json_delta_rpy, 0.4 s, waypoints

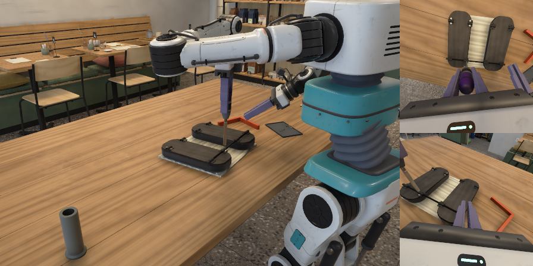R 418 58 112, 57 57 -60, 71 -71 0, 7. L 329 238 206, 0 0 -100, 62 -78 0, 32. Base. Camera -483 880 565, 76 -51 -40, -55 -83 0

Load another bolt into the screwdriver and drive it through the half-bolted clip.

{"right": {"position": {"x": -6.8, "y": -63.6, "z": 3.3}, "rotation": {"roll": -2.7, "pitch": 2.9, "yaw": -16.4}, "grip": 0.07}, "left": {"position": {"x": -0.1, "y": -0.2, "z": 0.8}, "rotation": {"roll": 0.1, "pitch": 0.1, "yaw": 0.0}, "grip": 0.00}}
